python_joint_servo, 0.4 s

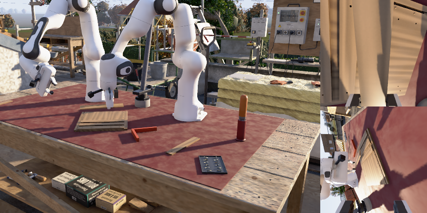R joints -30 6 17 148 60 67 -61, 448 -310 921, -3 85 -53, 2 -53 -85, 55. L joints 31 11 15 147 29 24 -24, 358 31 858, -16 -18 -97, -66 -71 25, 33. Camera 1625 1195 1341, -80 -52 -28, -55 84 1
right.servo_j([-0.532, 0.097, 0.292, 2.575, 1.051, 1.167, -1.067])
right.gripper.move(0.055)
left.servo_j([0.545, 0.188, 0.263, 2.567, 0.504, 0.424, -0.413])
left.gripper.move(0.033)

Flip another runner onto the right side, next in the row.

right.servo_j([-0.582, 0.110, 0.194, 2.507, 0.785, 1.080, -1.019])
left.servo_j([0.779, 0.261, 0.072, 2.581, 0.012, 0.302, -0.050])
left.gripper.move(0.001)
